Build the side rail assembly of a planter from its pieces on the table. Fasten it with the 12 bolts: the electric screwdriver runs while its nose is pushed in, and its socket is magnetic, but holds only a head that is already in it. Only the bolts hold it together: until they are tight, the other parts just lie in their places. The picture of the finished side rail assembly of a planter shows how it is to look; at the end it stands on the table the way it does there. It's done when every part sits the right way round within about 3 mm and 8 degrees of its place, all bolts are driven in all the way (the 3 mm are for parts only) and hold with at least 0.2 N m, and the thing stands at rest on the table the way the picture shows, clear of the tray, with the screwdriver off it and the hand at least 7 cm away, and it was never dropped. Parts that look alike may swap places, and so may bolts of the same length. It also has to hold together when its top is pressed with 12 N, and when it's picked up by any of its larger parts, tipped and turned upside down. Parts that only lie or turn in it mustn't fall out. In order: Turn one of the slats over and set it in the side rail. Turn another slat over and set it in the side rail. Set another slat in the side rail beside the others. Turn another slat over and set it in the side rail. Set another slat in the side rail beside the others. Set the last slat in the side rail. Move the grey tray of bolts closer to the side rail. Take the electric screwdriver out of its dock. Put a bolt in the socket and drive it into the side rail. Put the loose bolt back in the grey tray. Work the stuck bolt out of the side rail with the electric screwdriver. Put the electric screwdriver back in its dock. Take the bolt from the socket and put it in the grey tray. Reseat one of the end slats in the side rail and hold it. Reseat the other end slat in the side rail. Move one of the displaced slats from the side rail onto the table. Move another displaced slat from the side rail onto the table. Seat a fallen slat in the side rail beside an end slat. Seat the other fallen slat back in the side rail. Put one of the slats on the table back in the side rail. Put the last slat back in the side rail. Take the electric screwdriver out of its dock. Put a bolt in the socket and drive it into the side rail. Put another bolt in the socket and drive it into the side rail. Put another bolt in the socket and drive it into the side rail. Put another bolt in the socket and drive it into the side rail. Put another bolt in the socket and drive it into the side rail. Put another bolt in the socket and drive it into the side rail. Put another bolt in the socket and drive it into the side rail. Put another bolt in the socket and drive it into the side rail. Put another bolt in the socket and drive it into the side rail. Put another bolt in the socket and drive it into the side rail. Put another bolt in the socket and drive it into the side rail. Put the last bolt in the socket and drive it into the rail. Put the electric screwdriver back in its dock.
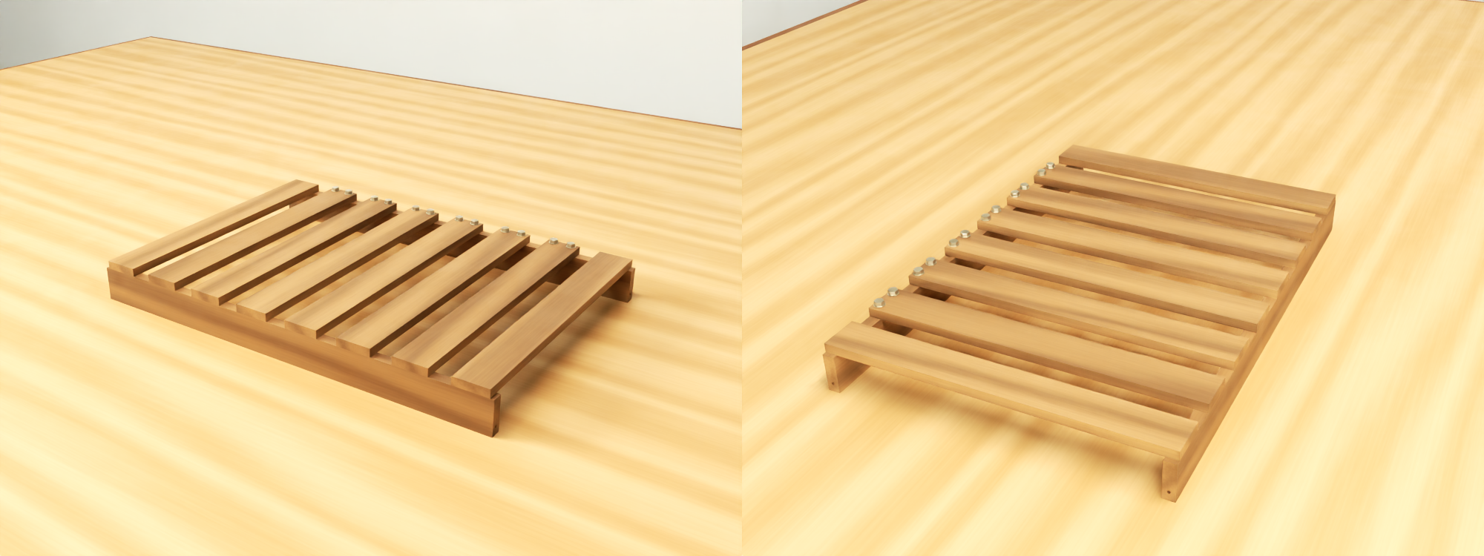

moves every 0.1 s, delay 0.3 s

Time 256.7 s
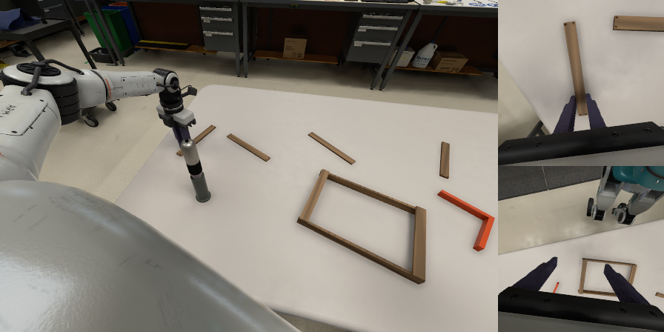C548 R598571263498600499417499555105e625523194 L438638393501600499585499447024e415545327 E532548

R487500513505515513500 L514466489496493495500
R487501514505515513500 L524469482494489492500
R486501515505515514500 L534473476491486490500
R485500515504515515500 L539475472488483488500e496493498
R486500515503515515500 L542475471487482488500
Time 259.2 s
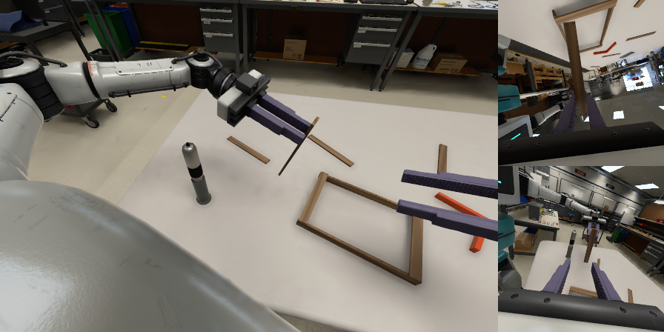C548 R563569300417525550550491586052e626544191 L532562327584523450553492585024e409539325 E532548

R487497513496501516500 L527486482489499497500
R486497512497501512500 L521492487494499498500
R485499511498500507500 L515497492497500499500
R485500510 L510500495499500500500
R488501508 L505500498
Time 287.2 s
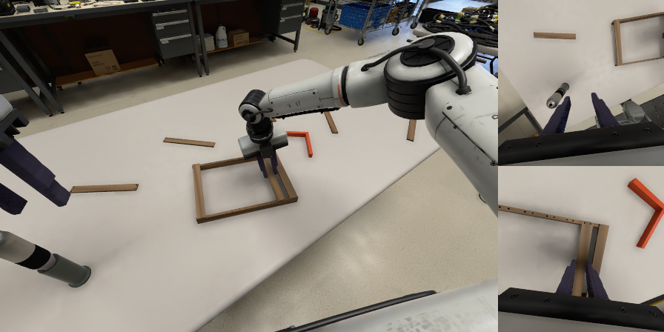C549 R516628356521598507595478522024e556528315 L416568291501600500598499522052e368513235 E487548

hold
hold
hold
hold
R500497500 L500500500500502500500
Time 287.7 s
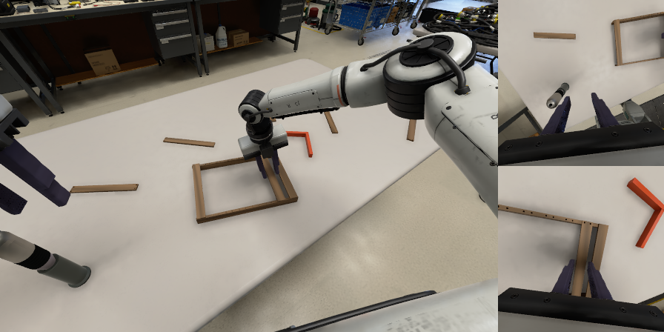C549 R517628356522597507595477522033e556528315 L416568291501600500598499522052e368513235 E487548

R500494500 L500499500500506500500
R500487499 L500499499500510500500
R501479499499500500519 L501500499500514500500
R509475500499500501500 L501501499500514500500
R520477501499499502500 L500500500500512500500
R533483503499498503500 L500500500500507500500
R543490504498498503500
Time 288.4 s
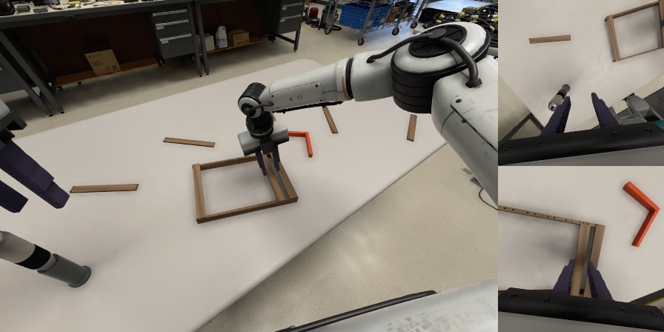C549 R517622356521597507595478522033e557525315 L416568291501600500600499507052e368514235 E487548

R549495504498498504500
R551497506498497504500 L500500501500500500500
R550497507498497504500
R549497506498497504500 L500500500
R548497506498497504500
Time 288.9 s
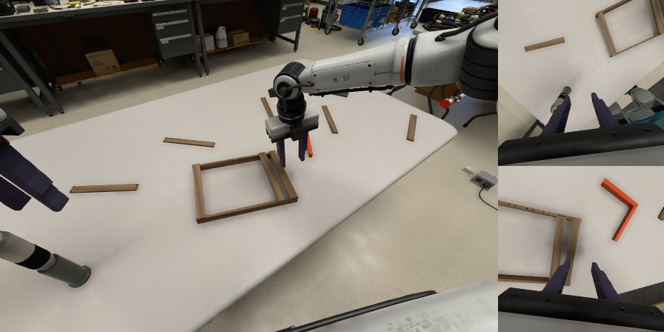C549 R536614357515599505595484525052e577519311 L416568291501600500600499496052e368514235 E487548

R548497506499497503500
R548497506499497503500
R549496506499497504500
R547497505498498504500
R543498504498498503500
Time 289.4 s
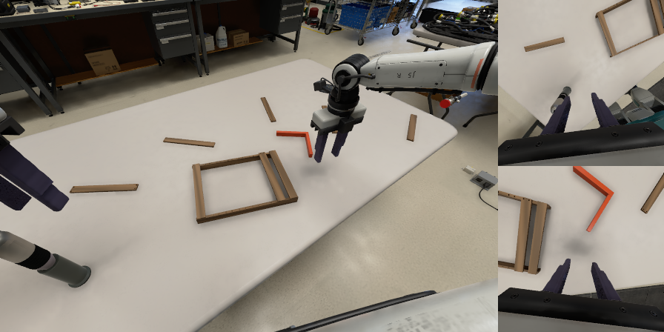C549 R563612360507600503595492532052e598521302 L416568291501600500600499496052e368514235 E487548

R533499503499498502500
R522499501500498501500 L500500500
R512499500
R504500500500500500500
hold
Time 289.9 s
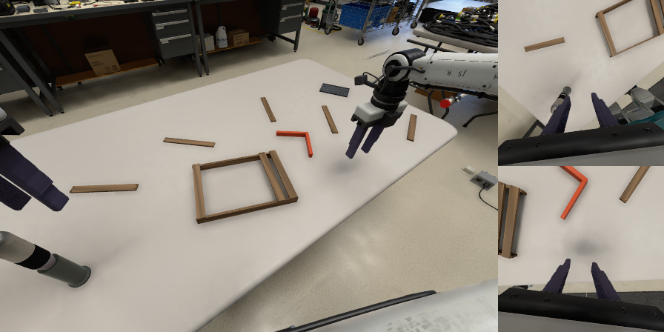C549 R586611363500600500593500536052e608525295 L416568291501600500600499496052e368514235 E487548

R500500500
hold
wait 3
B500500502
R497500502 L499500498 B500500507
R492500505500499500500 L496500495500499500500 B500500514
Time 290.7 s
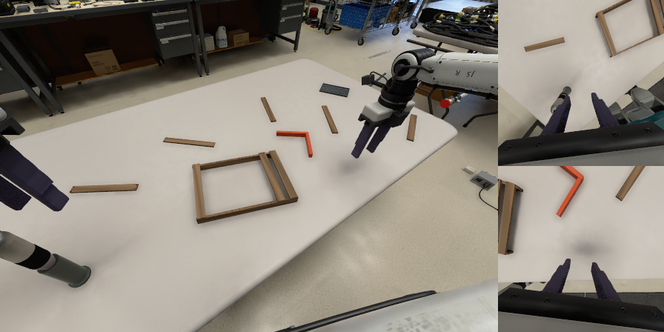C549 R590611363499600500593500537052e609525294 L416568291501600500600499496052e368514235 E487548

R486500508500497500500e488497509 L492500492500497500500 B500500523
R482500509500496500500 L490500490500496500500e496503487 B500500532
R480499510500496500500 L490500489500497500500 B500500539
R480500510500497500500 L491500489500497500500 B500500546
R482500509500497500500 L492501489500497500500 B500500553
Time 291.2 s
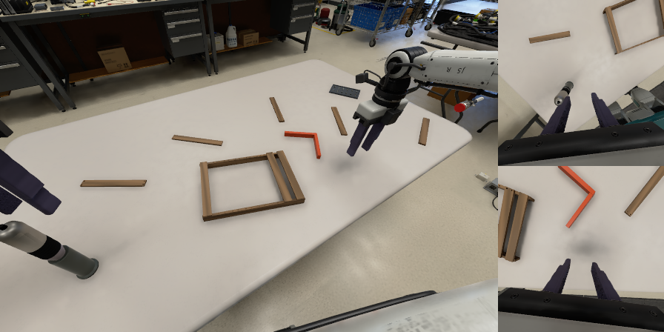C549 R586611365499600500592501539052e606524297 L414567289501600500600499498052e367515233 E487548

R482499508501497500500 L492500490500497500500 B500500559
R483500507501497500500 L492500491500497500500 B500500564
R485500507500497500500 L493500491499497500500 B500500569
R487500506500497500500 L494500492499497500500 B500500573
R489500505 L495499493500498500500 B500500577
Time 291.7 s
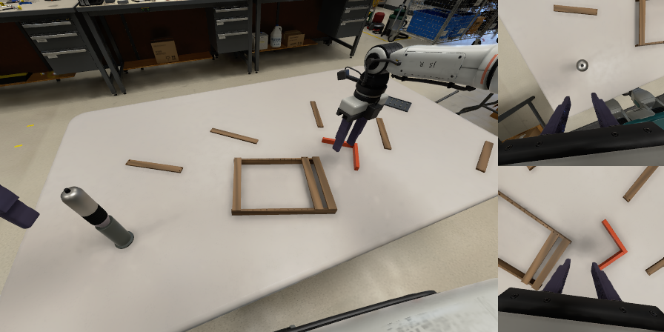C548 R575612371499600500588501547052e601526301 L410569280501600500600499506052e367518226 E487548

R490500504501498500500 L496499494500498500500 B500500579
R492500503 L497500495 B500500581
R494500502 L498500497 B500500581
R496500501500499500500 L498500498 B500500581
L499500499500499500500 B500500581
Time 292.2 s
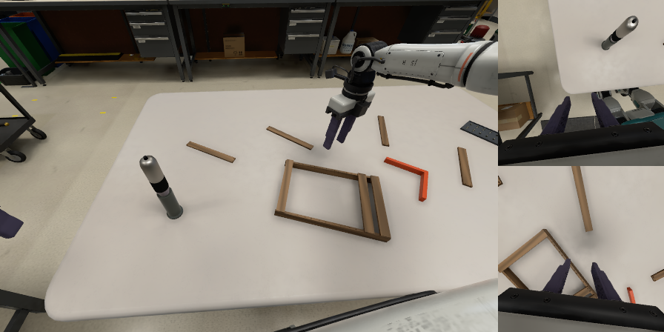C548 R565611377499600500584501554052e596526308 L408568273502600500599498515052e369520217 E487548

R501500500 B500500579
R503499499501501500500 L502500501 B500500576
R506499498 L503500503500501501500 B500500573
R508500497500501500500 L503500504500502501500 B500500569
R509501497500502500500 L504500506500502500500 B500500563
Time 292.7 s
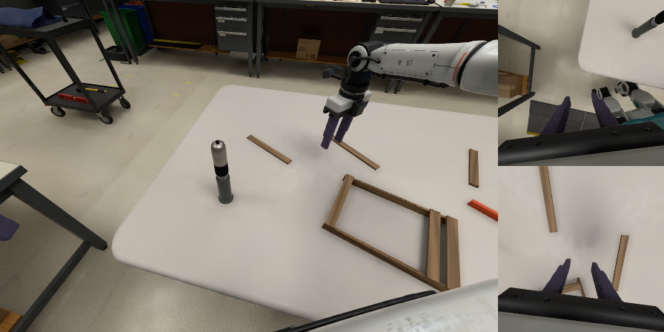C548 R565612377499600500585501553052e594526309 L407569276502600500599498513052e366521220 E487548

R511500496500502500500 L505500507500502500500 B500500558
R514500494500502500500 L506500507500503500500 B500500552
R515500493500503500500 L506500508500503500500 B500500545
R516500493500503500500 L507500510500503500500 B500500538
R517500493500503500500 L508500510500503500500 B500500530
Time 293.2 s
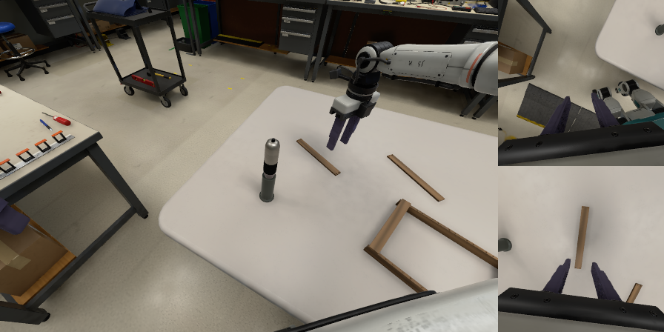C548 R574614372499600500588501547052e597528305 L410571281501600500600499507052e366521223 E487548

R519500492500503500500 L509500510500503500500 B500500522
R519500490500504500500 L509499511500503500500 B500500514
R519500490500504500500 L510500511500503500500 B500500506
R519500490500503500500 L510500510500503500500
R515501492500503500500 L507500509500503500500e505493509
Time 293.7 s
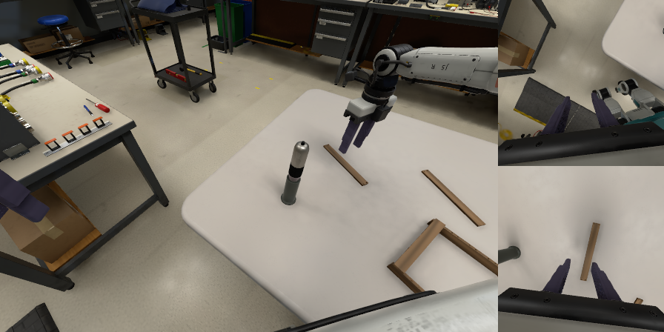C548 R581617371499600500591500542052e603531303 L412574288501600500600499501052e366523232 E487548

R509501495 L504500505
R504500498 L502500502
R501499499
hold
R501500500 L500500501500501500500
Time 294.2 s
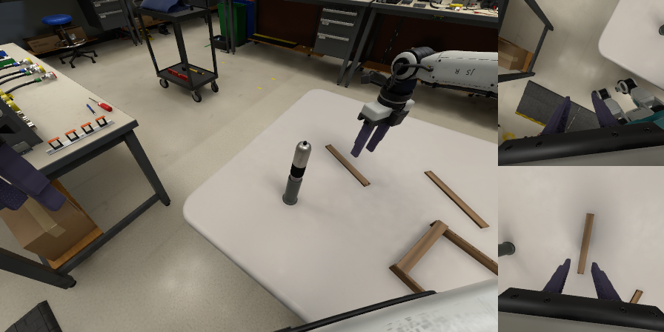C548 R591612368499600501592500539052e612526299 L419569292501600499600499498052e372515235 E487548

hold
hold
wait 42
R500502500500500500496
R501507500
R502516500
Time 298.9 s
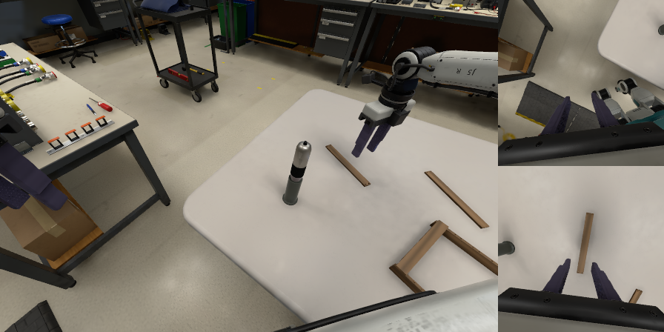C548 R591612367500600501592500539052e612526299 L419569292501600500600499497052e373515235 E487548

R503526499500500500506
R503532499
R503534499
R502532500
R501526500
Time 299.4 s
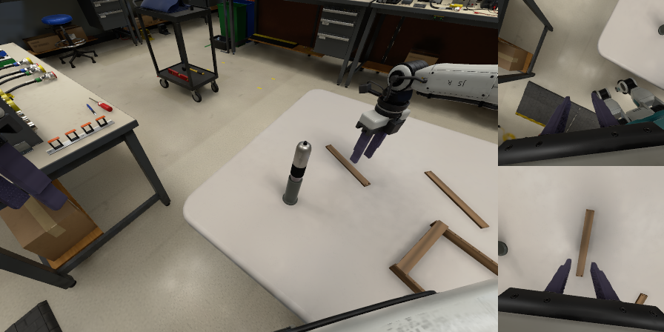C548 R592621367500600500592500539048e612529300 L419569292501600500600499497052e373515235 E487548

R501518500
R501511500
R501506500
hold
hold
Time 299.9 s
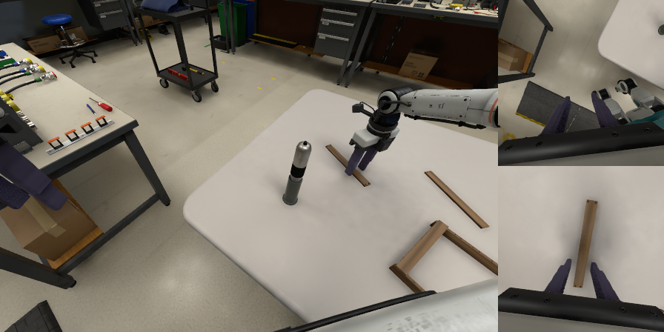C548 R593634367500600500592500539048e609535302 L419569292501600500600499497052e373515235 E487548

R500500500500500500460
R500500500500500500460
R500500500500500500460
R500500500500500500460
R500500500500500500475
hold
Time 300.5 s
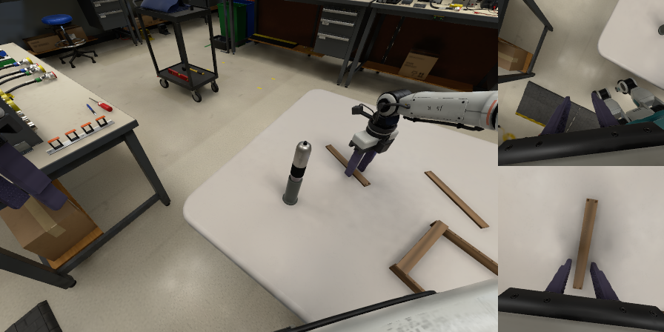C548 R593636367500600500592500539047e609536302 L419569292501600500600499497052e373515235 E487548

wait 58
R500498500
R500492500
R500483500
R498472500
R494464497
R490459492e509480491
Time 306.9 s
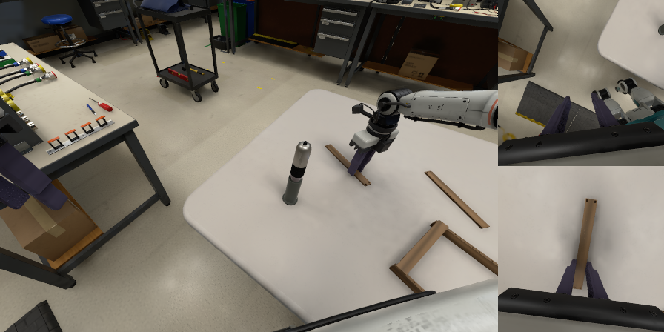C548 R594634367500600501592500539024e610535302 L419569292501600500600499497052e373515235 E487548

R484457487
R478458483
R473460480
R471459477
R471460476e503484491
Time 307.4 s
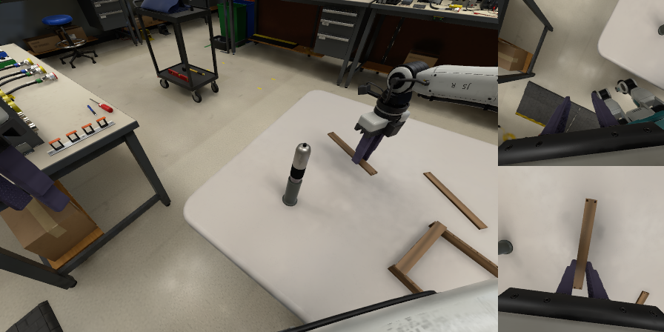C548 R589616364500600501592500539024e614528297 L419570292501600500600499497052e373515235 E487548

R471461475
R471460476
R471459477
R471458478
R470456478e491480500
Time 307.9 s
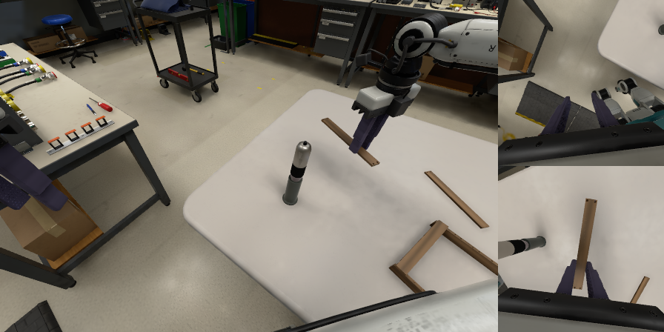C547 R574592351500600502592500539024e618519292 L419569292501600499600499497052e373515235 E487548

R471457478
R474461480
R479468483499500501500
R485478489
R491488494
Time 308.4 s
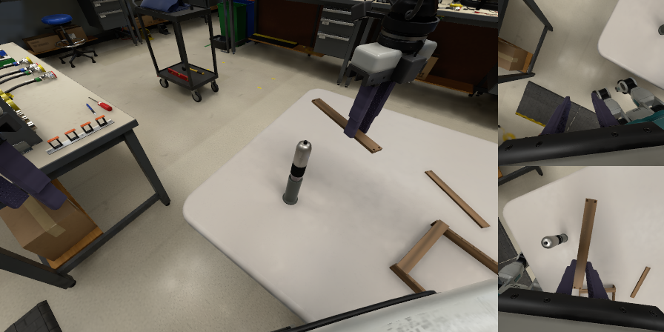C548 R561570335500600501593500538024e614508286 L419568289501600499600499496052e372514232 E487548

R497495498
hold
R500500500
hold
hold
